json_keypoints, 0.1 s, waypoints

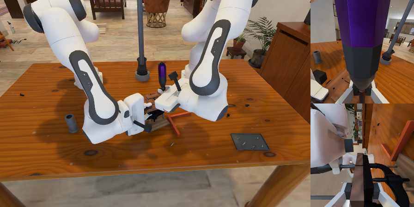R 498 25 133, -51 86 -1, 0 0 -100, 34. L 448 89 207, -71 -70 -8, -71 70 12, 10. Camera 1118 3 669, -78 6 -63, 7 100 1
{"right": {"points": [560.0, -78.0, 133.4, 498.3, 25.1, 159.6, 498.6, 24.9, 105.9]}, "left": {"points": [532.9, 173.7, 216.1, 437.4, 99.7, 208.8, 458.8, 78.7, 205.1]}}

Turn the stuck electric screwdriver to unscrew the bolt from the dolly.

{"right": {"points": [558.3, -78.3, 133.2, 496.8, 24.7, 142.7, 496.8, 24.6, 122.7]}, "left": {"points": [522.8, 183.2, 215.2, 441.2, 95.0, 207.4, 457.0, 82.9, 205.1]}}
